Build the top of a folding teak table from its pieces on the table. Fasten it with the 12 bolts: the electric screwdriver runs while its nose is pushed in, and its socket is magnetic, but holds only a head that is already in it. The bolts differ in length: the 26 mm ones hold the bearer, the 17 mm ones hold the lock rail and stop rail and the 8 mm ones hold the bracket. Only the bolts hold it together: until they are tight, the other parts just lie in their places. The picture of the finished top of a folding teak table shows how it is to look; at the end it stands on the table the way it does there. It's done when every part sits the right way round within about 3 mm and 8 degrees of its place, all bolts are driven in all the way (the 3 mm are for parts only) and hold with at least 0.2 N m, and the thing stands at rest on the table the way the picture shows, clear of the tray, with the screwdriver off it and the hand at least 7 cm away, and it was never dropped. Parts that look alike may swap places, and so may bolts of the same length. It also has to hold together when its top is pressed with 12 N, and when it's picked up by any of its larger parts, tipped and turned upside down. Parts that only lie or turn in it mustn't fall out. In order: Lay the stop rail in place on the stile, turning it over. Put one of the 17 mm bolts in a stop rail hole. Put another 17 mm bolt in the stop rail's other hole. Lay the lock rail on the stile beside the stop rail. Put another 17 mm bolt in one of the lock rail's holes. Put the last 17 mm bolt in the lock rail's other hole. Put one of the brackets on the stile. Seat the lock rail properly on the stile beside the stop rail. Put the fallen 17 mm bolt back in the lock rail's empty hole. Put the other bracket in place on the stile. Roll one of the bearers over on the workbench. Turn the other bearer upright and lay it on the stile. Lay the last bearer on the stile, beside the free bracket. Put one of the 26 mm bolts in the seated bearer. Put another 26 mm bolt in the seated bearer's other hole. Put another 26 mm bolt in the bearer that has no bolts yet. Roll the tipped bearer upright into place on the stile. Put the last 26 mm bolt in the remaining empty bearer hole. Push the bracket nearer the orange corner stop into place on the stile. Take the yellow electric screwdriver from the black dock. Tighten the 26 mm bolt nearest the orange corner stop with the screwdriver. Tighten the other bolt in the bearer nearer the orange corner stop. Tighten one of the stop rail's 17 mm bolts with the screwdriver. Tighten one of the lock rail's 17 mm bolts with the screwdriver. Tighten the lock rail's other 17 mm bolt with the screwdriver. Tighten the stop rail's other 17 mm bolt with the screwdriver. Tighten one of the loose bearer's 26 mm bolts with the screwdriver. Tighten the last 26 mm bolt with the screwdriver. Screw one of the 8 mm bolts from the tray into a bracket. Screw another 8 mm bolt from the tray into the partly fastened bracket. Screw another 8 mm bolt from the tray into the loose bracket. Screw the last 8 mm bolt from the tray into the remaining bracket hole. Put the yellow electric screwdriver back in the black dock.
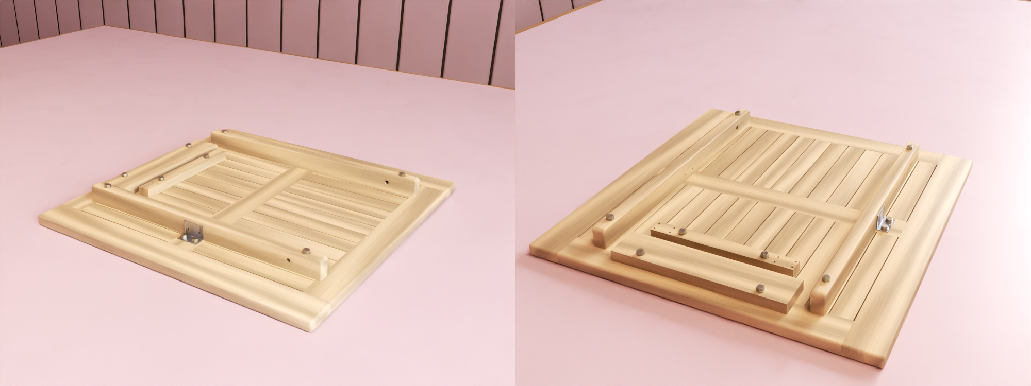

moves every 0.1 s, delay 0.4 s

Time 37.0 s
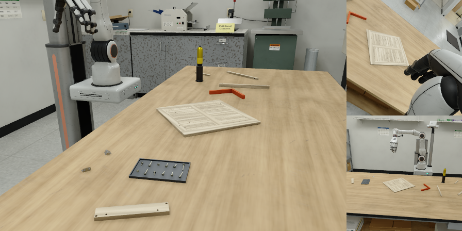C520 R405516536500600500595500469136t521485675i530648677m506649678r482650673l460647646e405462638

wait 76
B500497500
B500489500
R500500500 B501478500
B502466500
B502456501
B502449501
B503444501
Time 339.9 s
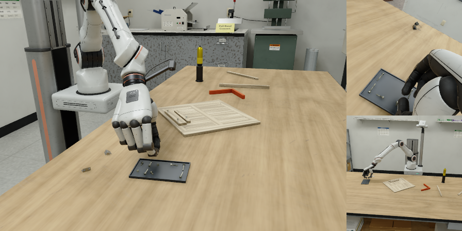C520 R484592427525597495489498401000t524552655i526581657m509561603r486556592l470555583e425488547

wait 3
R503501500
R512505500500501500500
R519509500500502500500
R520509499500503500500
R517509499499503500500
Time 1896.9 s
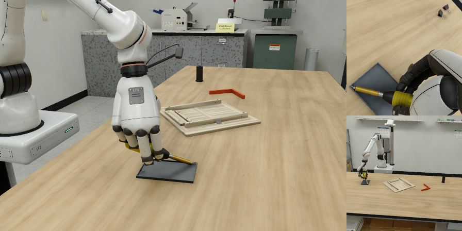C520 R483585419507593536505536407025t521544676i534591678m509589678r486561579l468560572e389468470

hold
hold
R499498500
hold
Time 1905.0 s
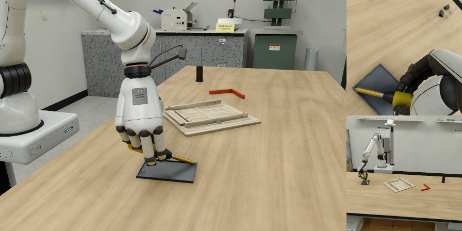C520 R485586419507593536504536407025t520544676i533590678m509590678r486561579l468560572e391469470

R501502504500502499500
R502502503500502499500
R502502504501502498500
Rt506524493
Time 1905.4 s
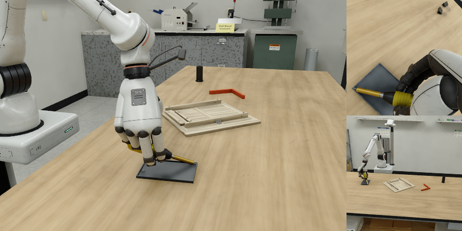C520 R485586420510593536502536407025t520544676i533590677m509590678r486561579l468560572e391469470

hold
R502500502500500500500
hold
hold
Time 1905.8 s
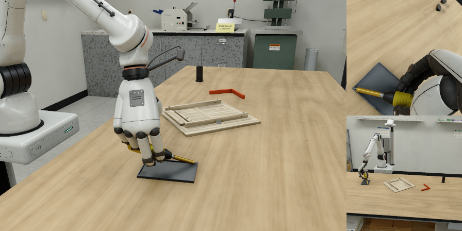C520 R485587421512592536500537407025t520544676i533590677m509590678r486561579l468560572e390469470

R502501501
hold
hold
hold
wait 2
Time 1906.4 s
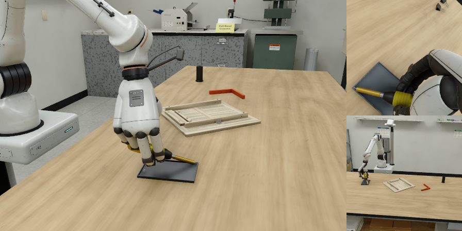C520 R485587421513592536499537407025t520544676i533590677m509590678r486561579l468560572e390469471

Rt506524493
hold
hold
hold
Rt507524493
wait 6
R503500501
R504499500500499501500
R504499500499498502500
R504500500499497501500
R504500500500498501500
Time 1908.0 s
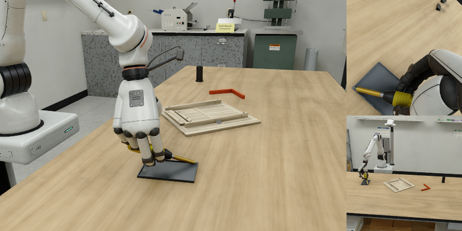C520 R485587421513592537499537407025t520544676i533590677m509590678r486561579l468560572e390469471

R504499500500498501500
R504499500499498501500
R504500501499498501500
R504501501
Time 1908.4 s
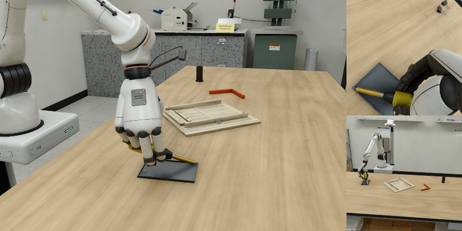C520 R485587420510593536501536407025t520544676i533590677m509590678r486561579l468560572e391469470

Rt507524492
hold
hold
Rt508524493
